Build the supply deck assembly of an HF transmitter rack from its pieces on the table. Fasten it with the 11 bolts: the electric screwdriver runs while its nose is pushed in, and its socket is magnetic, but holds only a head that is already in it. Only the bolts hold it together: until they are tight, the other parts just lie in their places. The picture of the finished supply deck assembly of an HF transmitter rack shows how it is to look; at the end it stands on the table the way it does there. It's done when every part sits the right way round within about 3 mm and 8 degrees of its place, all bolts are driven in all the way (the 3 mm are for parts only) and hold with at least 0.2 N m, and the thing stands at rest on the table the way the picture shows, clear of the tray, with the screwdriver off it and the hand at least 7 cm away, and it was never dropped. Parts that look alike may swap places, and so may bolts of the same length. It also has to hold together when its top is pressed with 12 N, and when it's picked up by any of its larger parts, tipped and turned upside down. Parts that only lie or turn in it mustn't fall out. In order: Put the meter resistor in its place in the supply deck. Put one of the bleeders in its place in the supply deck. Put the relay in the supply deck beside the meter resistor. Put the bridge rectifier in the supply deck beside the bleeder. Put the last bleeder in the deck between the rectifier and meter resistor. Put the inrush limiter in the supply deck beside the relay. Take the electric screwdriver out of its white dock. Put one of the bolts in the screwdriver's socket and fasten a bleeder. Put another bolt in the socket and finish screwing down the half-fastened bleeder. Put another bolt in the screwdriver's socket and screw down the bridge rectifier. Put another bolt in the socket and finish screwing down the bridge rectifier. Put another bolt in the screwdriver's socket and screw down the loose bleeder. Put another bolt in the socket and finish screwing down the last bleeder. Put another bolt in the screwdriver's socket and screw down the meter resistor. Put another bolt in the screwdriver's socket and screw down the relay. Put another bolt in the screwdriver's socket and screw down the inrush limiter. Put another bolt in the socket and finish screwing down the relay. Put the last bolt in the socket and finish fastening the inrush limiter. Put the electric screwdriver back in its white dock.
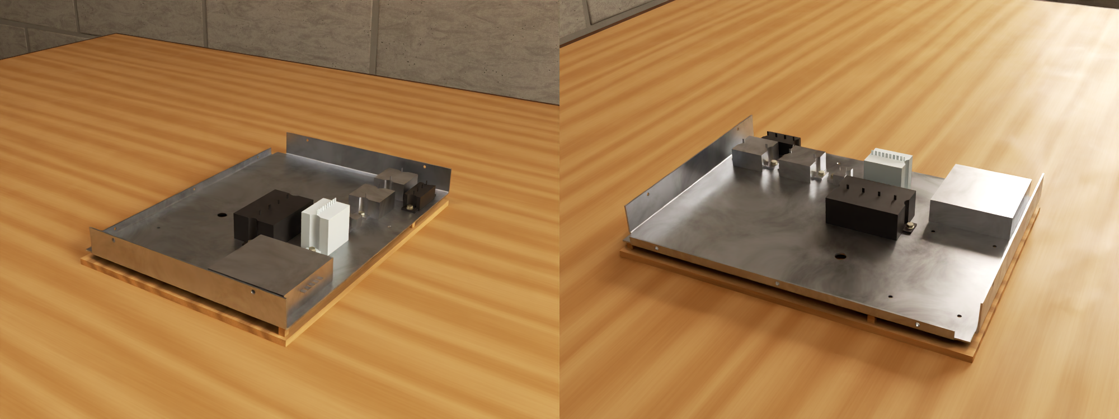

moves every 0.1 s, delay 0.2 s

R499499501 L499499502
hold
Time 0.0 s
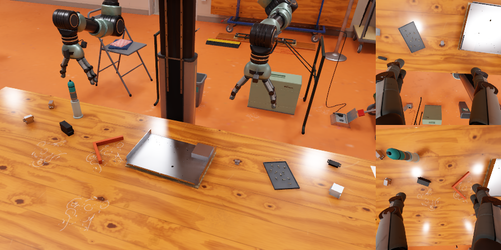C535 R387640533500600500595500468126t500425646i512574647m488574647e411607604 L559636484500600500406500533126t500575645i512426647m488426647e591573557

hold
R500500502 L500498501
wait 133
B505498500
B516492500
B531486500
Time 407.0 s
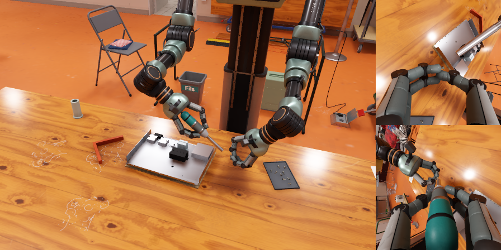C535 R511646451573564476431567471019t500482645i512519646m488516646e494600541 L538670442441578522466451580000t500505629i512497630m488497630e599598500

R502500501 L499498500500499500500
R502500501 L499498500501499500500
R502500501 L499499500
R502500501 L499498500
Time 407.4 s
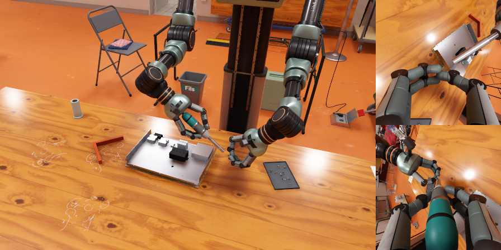C535 R512647451573564476431566471019t500482645i512519646m488516646e494600541 L537669441440577521464451580000t500505629i512497630m488497630e599597500

L499498501500499501500
R501499501
L501499501500500500500
hold
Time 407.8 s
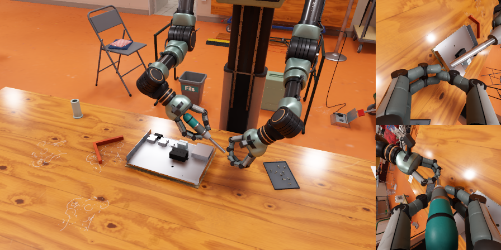C535 R512648451573564476431566471019t500482645i512519646m488516646e494600541 L536669441439577521464450578000t500505629i512497630m488497630e598597500

hold
hold
hold
hold
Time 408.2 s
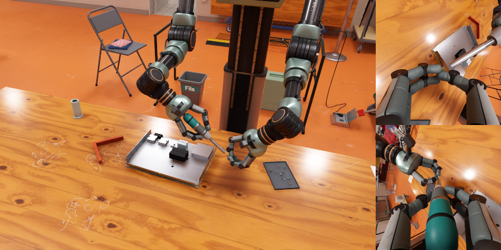C535 R513648451573564476431566471019t500482645i512519646m488516646e495600541 L536669441439577521464450579000t500505629i512497630m488497630e598597499

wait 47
R501498499
R502498496
R503499495
R504500496 L500498501
R504500498
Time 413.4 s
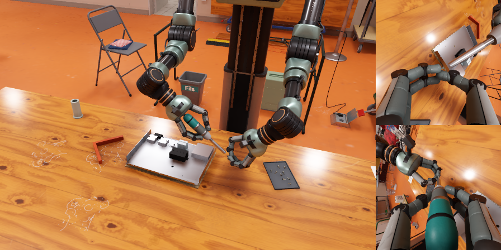C535 R513648449572564475431566471019t500482645i512519646m488516646e495599539 L536669441439577521464450579000t500505629i512497630m488497630e598597499

R503500500
R502500501499499501500
R502500501497498501500
R502499501494495502500 L501499502
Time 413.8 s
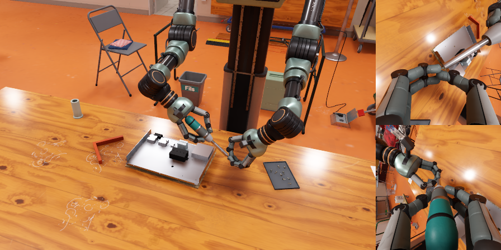C535 R514648448572565476431566471019t500482645i512519646m488516646e495599538 L536669441439577521464450579000t500505629i512497630m488497630e598597499

R501500501490491504500
R501499500485486505500
R500499500481483506500
R500499501480482507500
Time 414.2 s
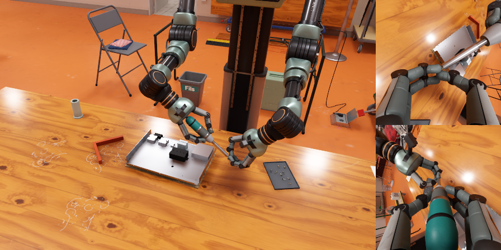C535 R515649448572565476432561460019t500482645i512519646m488516646e496599538 L536669441439577521464450579000t500505629i512497630m488497630e598597499

R501499502479482507500
R501499502479482507500
R500500502479482507500
R499500501479482507500m500482492
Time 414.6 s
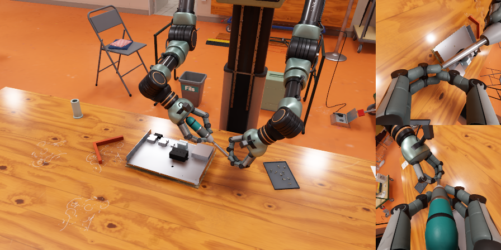C535 R515649448572565476443535425019t500482645i512519646m488516646e495599538 L536669441439577521464450579000t500505629i512497630m488497630e598597499

R499500500479482507500
R499499499480482507500
R500498500480482507500
R501499500480483507500
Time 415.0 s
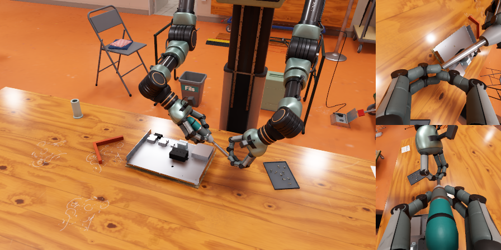C535 R514649448572564475461508408019t500482645i512519646m488516646e495599538 L536669441439577521464450579000t500505629i512497630m488497630e598597499

R501499500479483507500
R501499501479482507500 Lt500496498i500504498m500503498
R501499501479482507500 Lt500498499i500502499m500502499
R501500500481483507500
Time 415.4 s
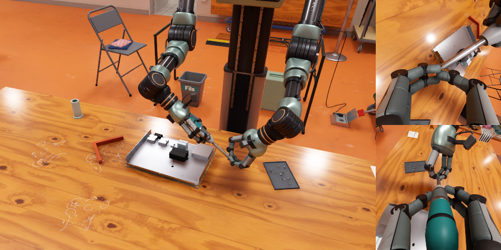C535 R514649447572564475491473404019t500482645i512519646m488516646e495598537 L536669441439577521464450579000t500505629i512496630m488497630e598597499

R501500500482484506500
R501499500485488505500 Li500503499
R501499500490492504500 Li500502499m500501499
R501498501494495502500 Li500503499m500502499
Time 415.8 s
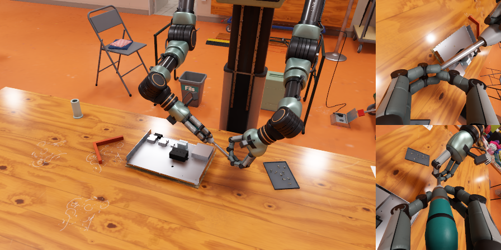C535 R514650447573564475517448416019t500482645i512519646m488516646e495598537 L536669441439577521464450579000t500505629i512496630m488497630e598597499

hold
hold
hold
hold
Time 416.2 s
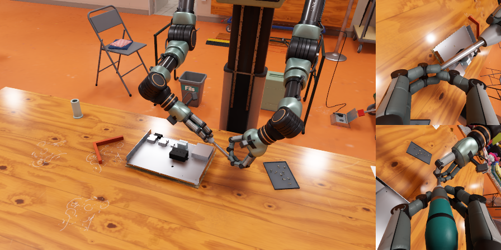C535 R514650447573564475523443421019t500482645i512519646m488516646e495598537 L536669441439577521464450579000t500505629i512496631m488497630e598597499

hold
R500498501509509497500
R499497502524522492500
R499496503534530489500
R498496504536532488500
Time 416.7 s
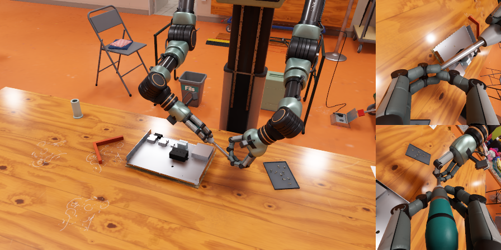C535 R514650447572564475508456410019t500482645i512519646m488516646e495598537 L536669441439577521464450579000t500505629i512496631m488497630e598597499

R498495504537533487500
R497494504537533487500
R496493503537534487500
R497494503537533488500
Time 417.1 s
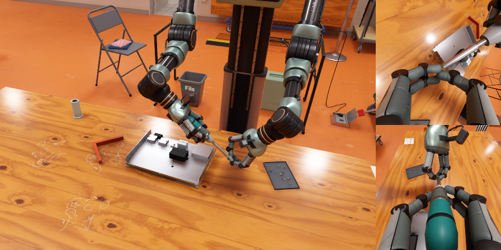C535 R513648448572564476460510409019t500482645i512519646m488516646e495599538 L536669441440577521464450579000t500505629i512498630m488497630e598597499

R498496506537532488500 Lt500499500i500499500m500501500
R499497508538533487500
R500499508528525490500 Lt500499499m500501499
R501499504512511496500
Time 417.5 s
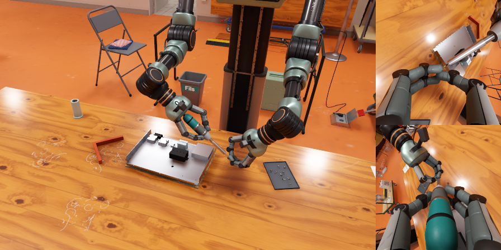C535 R512647449572565476434555449019t500482645i512519646m488516646e494599539 L536669441439577521464450579000t500505629i512498630m488496631e598597499

Lt500498499m500502499
L500499501t500498499i500501499m500502499
R500498501
hold
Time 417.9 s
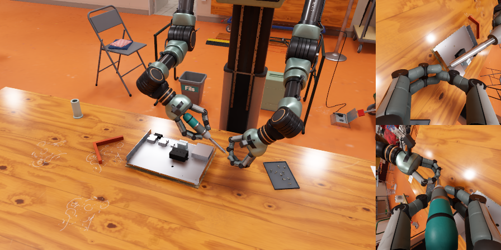C535 R512647451572564476431566471019t500482645i512519646m488516646e494600541 L536669441439577521464450579000t500504629i512498630m488496630e598597499

hold
hold
hold
hold
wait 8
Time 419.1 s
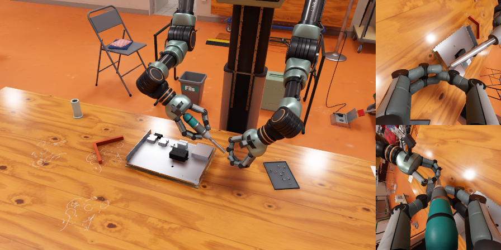C535 R512647451572564476431566470019t500482645i512519646m488516646e494600541 L536669441439577521464450579000t500504629i512498630m488496630e598597499

hold
hold
hold
hold
hold
hold
hold
hold
Ri500477491
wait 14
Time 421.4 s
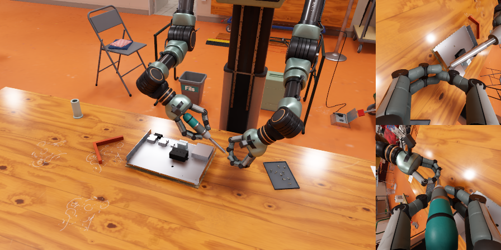C535 R512647451572564476431566470019t500482645i512519646m488516646e494600541 L536669441439577521464450579000t500504629i512498630m488496630e598597499

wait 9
R499499503501501501500 L503500502499501500500
R493501511503503504500 L510503506496503498500t500501499i500498500m500499499
R486505521506504507500 L519508512492507495500t500505500i500493501m500495500
R479507531509506510500 L527513517488511493500t500508501i500491501m500493500
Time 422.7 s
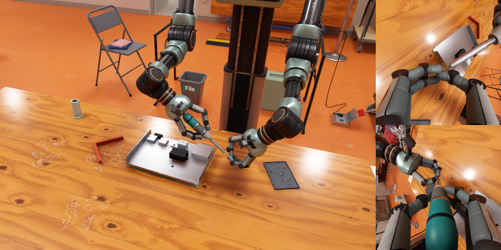C535 R512647451572565476431566471019t500482645i512519646m488516646e494600541 L536669441440577521464450579000t500504629i512498630m488496630e598597499

R473509539512508512500 L533518520485514491500
R470510543513509514500 L537520522484517489500
R470510543513509515500 L538521523484518488500
R469512543512510516500 L539522523484520488500m500499500
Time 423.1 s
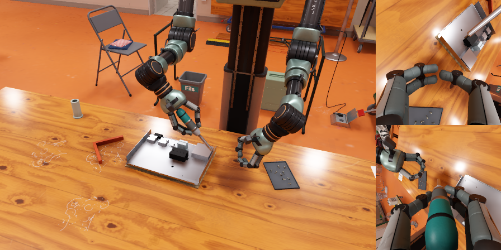C535 R502652465558579480419557489019t500482645i512519646m488516646e494605554 L549676448452587515475470592005t500512629i512490630m488490630e604604513

R470513543512511516500t500525488 L540522523485521487500
R470512544511511516500 L540522523486521487500
R470511544510511517500 L539523524487522487500
R470511544510512517500 L539522524488523486500
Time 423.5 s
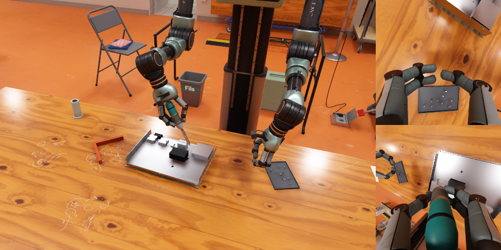C535 R488657483536593488408537511019t500482645i512519646m488516646e493608568 L566686457472596506501495600007t500512630i512489631m488489630e609608528

R470512543509512517500 L539521523489523486500
R471513540507511516500 L536520521491521487500
R475515534506509515500 L533518518492519487500
R485518520504506509500 L526514515494515490500
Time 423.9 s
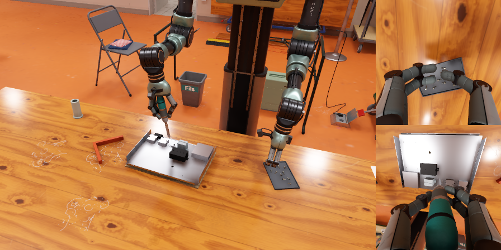C535 R475663502511599497405511530019t500482645i512519646m488516646e493608581 L583695466491599495534508594007t500513630i512489631m488489630e614609541

R496519507 L518509511496511493500
R500515501500500501500 L511506506498507496500
R501509500 L508504504499504497500
R501504500 L505501502499502498500
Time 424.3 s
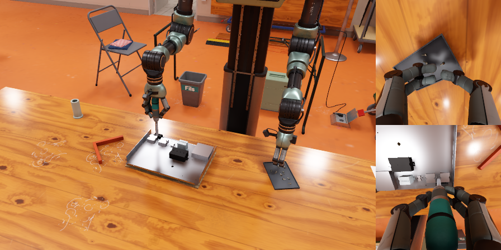C535 R469671509500600501407500537019t500482645i512519646m488516646e494608584 L593701472503599488554509584007t500513630i512489631m488489630e616608547

R501500501 L502500502
hold
hold
L500499501
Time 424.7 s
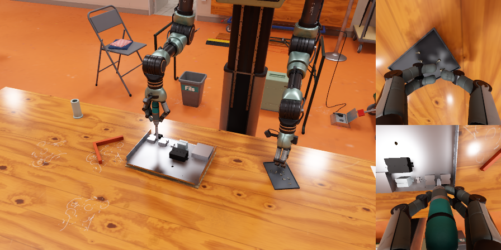C535 R469673509499600501407499537019t500482645i512519646m488516646e494608584 L595702472504599487556508582007t500513630i512489631m488489630e616608547

hold
hold
hold
hold
hold
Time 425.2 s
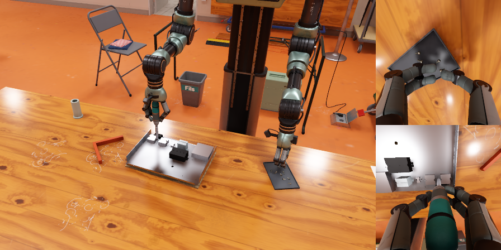C535 R469673509499600501407499537019t500482645i512519646m488516646e494608584 L595702472504599487556508582007t500513630i512489631m488489630e616608547

hold
hold
hold
hold
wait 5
